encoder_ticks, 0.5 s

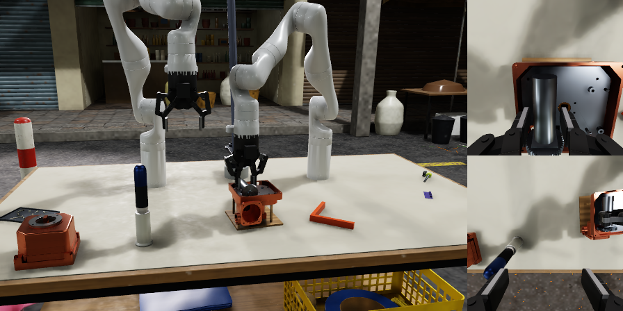R joints -18 26 -49 82 20 81 149, 494 -228 307, 0 0 -100, 0 100 0, 85. L joints 35 41 -16 84 13 57 119, 434 -44 124, 0 0 -100, -11 99 0, 38. Camera 1592 -265 513, -96 15 -25, 16 99 0
1843,2347,1492,2980,2273,2965,3742,85,2450,2515,1862,3005,2193,2693,3398,38

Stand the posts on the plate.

1843,2347,1492,2981,2273,2965,3742,85,2399,2422,1858,3024,2162,2766,3380,33
